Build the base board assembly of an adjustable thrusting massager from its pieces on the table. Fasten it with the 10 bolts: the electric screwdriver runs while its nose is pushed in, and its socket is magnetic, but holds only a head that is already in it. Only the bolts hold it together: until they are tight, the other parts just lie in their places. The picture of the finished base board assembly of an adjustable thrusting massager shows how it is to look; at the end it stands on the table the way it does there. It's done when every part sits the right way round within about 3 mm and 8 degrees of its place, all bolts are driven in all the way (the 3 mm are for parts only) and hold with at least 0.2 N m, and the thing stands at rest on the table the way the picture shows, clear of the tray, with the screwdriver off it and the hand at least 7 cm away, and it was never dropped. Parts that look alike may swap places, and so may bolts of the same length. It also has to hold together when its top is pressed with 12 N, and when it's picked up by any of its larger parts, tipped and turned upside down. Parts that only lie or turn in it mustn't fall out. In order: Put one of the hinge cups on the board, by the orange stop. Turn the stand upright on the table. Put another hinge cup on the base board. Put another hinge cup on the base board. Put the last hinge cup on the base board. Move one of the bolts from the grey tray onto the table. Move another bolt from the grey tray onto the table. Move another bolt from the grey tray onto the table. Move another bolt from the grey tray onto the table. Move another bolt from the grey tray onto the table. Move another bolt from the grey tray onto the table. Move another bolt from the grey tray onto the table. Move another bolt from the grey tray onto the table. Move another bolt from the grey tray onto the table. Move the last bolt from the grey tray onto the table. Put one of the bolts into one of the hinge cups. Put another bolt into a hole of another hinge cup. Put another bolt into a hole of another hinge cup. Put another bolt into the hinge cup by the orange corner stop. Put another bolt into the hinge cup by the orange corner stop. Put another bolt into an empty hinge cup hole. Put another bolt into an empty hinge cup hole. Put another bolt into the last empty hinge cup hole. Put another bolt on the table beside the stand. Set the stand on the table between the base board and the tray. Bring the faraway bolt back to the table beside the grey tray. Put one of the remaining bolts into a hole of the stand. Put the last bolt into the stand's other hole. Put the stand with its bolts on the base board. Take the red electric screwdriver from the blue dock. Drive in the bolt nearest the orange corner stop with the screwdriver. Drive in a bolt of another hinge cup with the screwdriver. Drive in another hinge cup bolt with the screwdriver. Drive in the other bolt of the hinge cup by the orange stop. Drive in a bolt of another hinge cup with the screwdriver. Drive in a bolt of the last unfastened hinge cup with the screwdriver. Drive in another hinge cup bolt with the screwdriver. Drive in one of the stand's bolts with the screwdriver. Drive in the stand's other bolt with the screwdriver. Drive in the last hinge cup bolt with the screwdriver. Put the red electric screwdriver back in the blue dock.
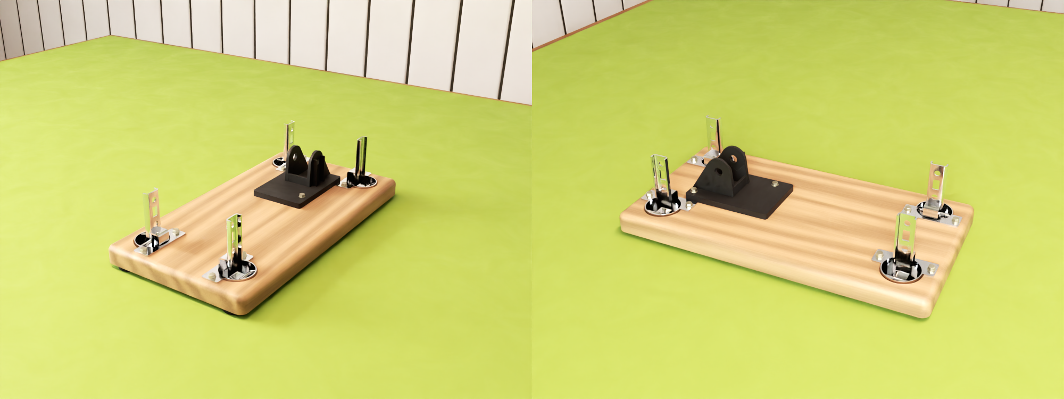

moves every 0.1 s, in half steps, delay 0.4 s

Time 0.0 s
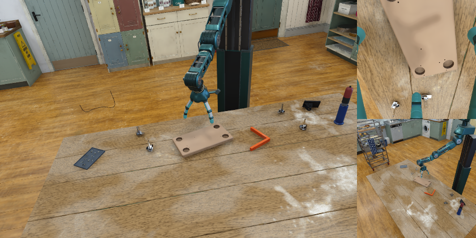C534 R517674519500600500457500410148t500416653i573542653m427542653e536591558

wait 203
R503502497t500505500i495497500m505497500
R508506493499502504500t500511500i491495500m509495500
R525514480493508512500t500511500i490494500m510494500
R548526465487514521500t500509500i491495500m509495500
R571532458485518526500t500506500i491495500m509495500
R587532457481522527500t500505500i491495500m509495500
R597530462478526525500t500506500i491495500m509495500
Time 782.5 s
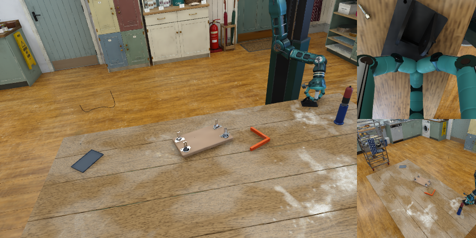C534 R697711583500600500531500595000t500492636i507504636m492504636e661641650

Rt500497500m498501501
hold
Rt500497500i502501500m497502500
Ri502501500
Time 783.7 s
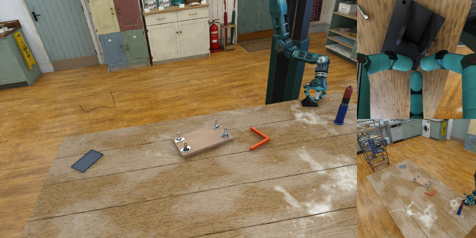C534 R697710583495600508531494595015t500484636i513508637m486508636e663640647

R499490502487500491500
R501492502489500491500
R500494500490500495500
R500496500495500497500
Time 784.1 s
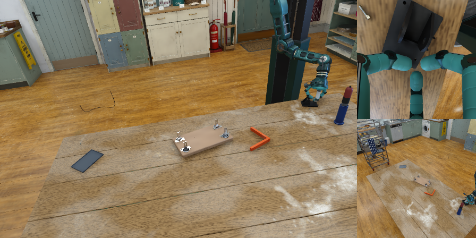C534 R697709583495600508531494595015t500484636i513508637m486508636e665639646

hold
hold
hold
hold
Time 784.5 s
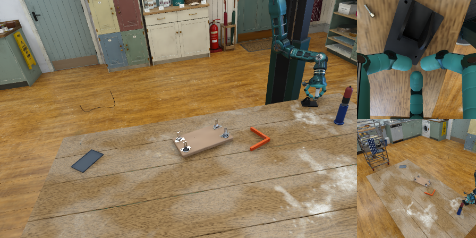C534 R697707583500600500531500595015t500484636i513508637m486508636e661641651

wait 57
R500496500
R500488500
R500476500
R500468500
R500474500
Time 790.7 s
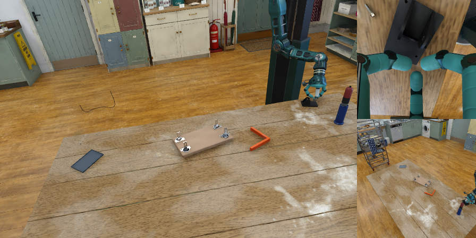C534 R697707583500600500531500595015t500484636i513508637m486508636e660641651

R500486500
R500494500
hold
hold
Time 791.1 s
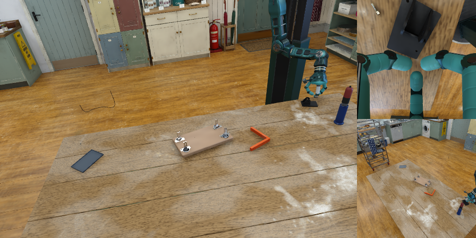C534 R697702583500600500531500595015t500484636i513508637m486508636e660641651

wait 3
Rt500494506i506503506m494503506
Rt500477515i523513516m477513516
Rt500454518i541524518m460523518
Rt500445510i550529509m450529509
Rt500457501i536521501m464521501
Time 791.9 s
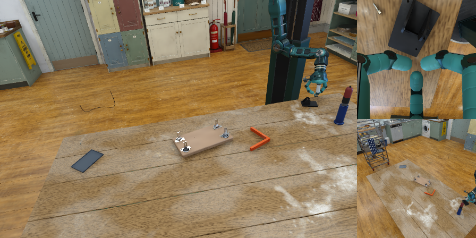C534 R697700583500600500531500595015t500484636i513508637m486508636e660641651

Rt500475497i522513496m478513497
hold
hold
hold
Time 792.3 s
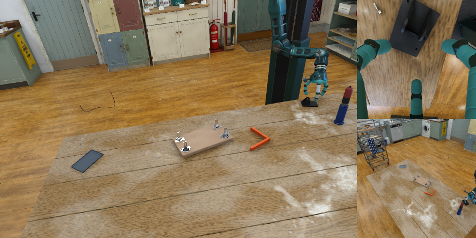C534 R697700583500600500531500595102t500440655i551530656m449529656e660641651

hold
hold
hold
Rt500503500i498499500m502499500
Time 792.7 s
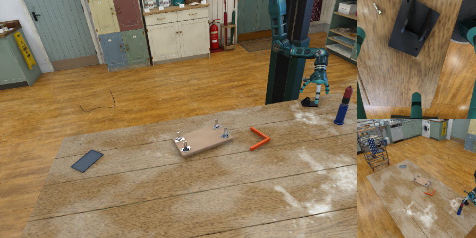C534 R697700583500600500531500595148t500416653i573542652m427542653e660641651

R500498500t500509500i493496500m507496500
R500496500t500512500i489494500m510494500
R498488499498502501500t500511500i490494500m509495500
R496482495498504501500t500508500i490494500m509495500
R495482489497508503500t500505500i490494500m509495500
R491482484495512506500t500504500i490494500m509495500
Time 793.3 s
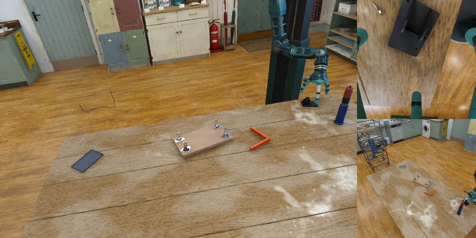C534 R697700583500600500531500595141t500422653i568539653m432539653e660641651

R487486479494516506500t500505500i490494500m509495500
R484490476494518506500t500507500i490494500m509495500
R484496474493520504500t500508500i490494500m509495500
R484500476491520505500t500509500i490494500m510495500
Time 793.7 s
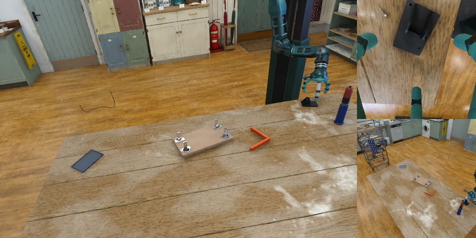C534 R696696582499600498536502593115t500432653i555532652m443533653e661641651

R484502476492518507500t500509500i490494500m510494500
R486504475493518504500t500509500i490494500m510494500
R487508477493518504500t500508500i490494500m511494500
R485510479493516504500t500510500i489494500m511494500
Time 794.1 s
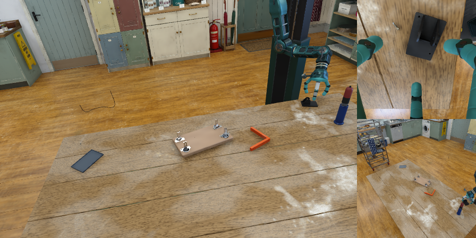C534 R692695576494600493548508587092t500441653i543525652m454527653e663640648

R486512481493514504500t500512500i489494500m511493500
R489516485492514502500t500512500i489494500m512493500
R492516488494512502500t500513500i489494500m512493500
R495518489496508501500t500513500i489494500m512493500
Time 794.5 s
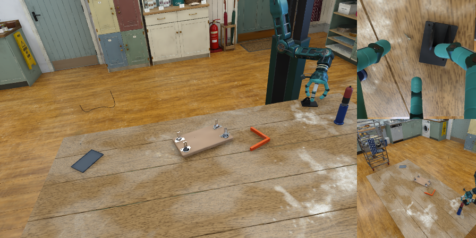C534 R689696571490599489559515579066t500451653i531518653m466520653e665639644

R496518495496504501500t500513500i495497500
R499514498t500513499i495497499m506496499
R499516498t500513499m504498499
R500520500t500505498i491495496m509495496
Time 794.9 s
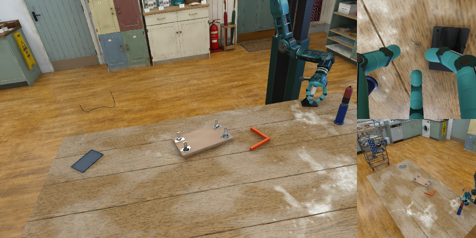C534 R687699567487598486566520573036t500467653i519511653m480512653e667638641

R500518500t500510494i482490490m518490489
R500512500t500516490i475486483m525486482
R500506500t500516491i479488484m521488484
Ri479488484m521488484
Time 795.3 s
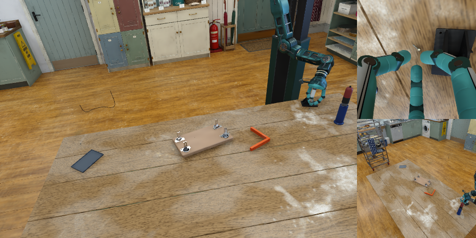C534 R686703567486598485567521572014t500483652i513507652m487507653e667638640

Rt500509495i480489485m520489485
Ri481489486m519489486
Rt500507496i482490487m518490487
Rm517490487
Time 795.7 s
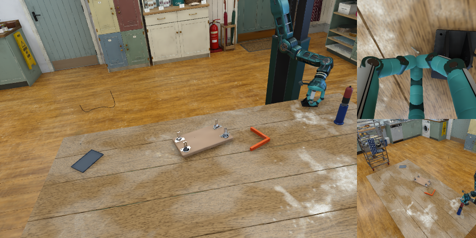C534 R686706567486598485567521572000t500492647i505503649m495503649e668637640

Rt500506497i484491489m516491489
R498500501500502500500t500502500i491495494m509495494
Rt500493506i506504504m493504504
Rt500493504i503502502m497502502
Rt500499500i496498498m504498498
Rt500500501i504502502m497502502
Rm496502502
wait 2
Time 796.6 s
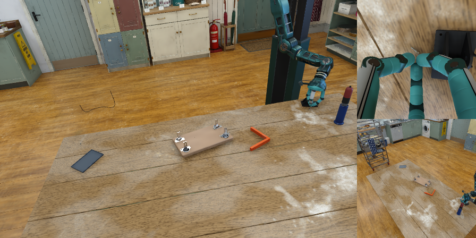C534 R686706567486598485567521571006t500486652i508505651m491505651e668637640

hold
Ri502501500
hold
hold
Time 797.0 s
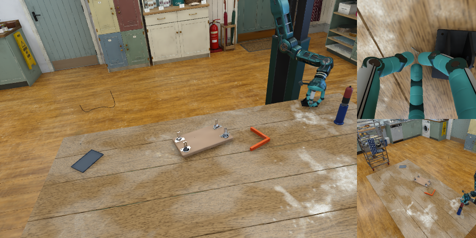C534 R686706567486598485567521571009t500486652i511506652m489506652e668637640

hold
hold
R495506497500498500500
R488512493500496500500
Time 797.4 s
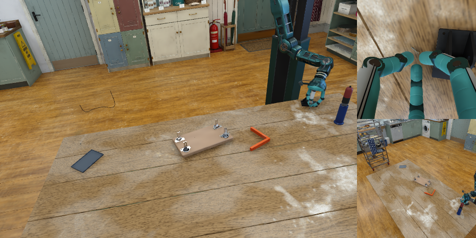C534 R686706567486598485567521571011t500486653i512507652m488507652e668637640

R484514490500494500500
R484514490500494500500i499500500
R489512493500496500500
R495512497500498500500
R500508500
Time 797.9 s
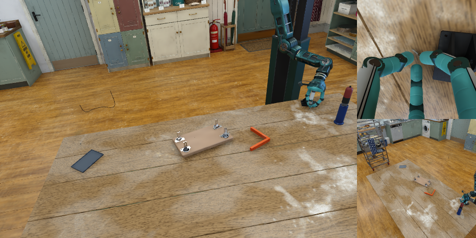C534 R685707566486598485566521572011t500486653i513507652m488507652e667637640

R500504500t500502500i499499500m501499500
R500504500t500505500i496498500m504498500
Rt500505500
Rt500505500i496498500m504498500
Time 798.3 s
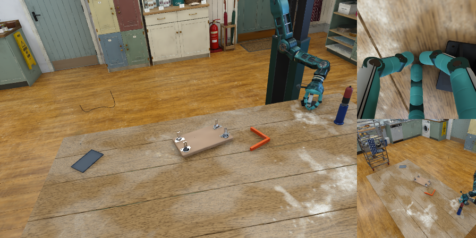C534 R683710565487598485564520574011t500486653i512507652m488507652e666637639

Rt500505500i496498500m504497500
Ri496498500m504497500
Ri495497500
Rt500506497i494497497m506497497
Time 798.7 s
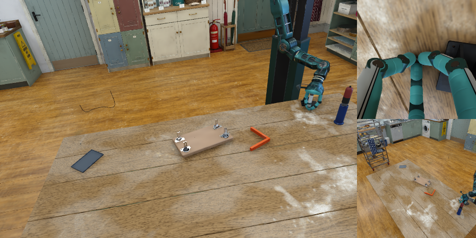C534 R683710565487598484564521574005t500490653i510506652m491505653e667637639

Rt500511494i489493493m512493493
Rt500515492i484491489m517490489
Rt500516491i483490488m518490488
hold
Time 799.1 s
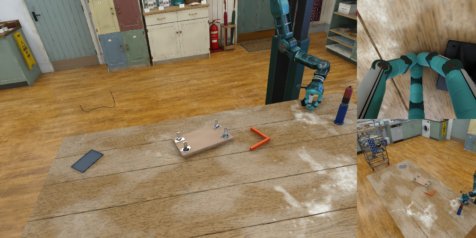C534 R683710565487598484564521574000t500492654i508504653m493504654e667637639

hold
R498500501
R498496501
R498490501
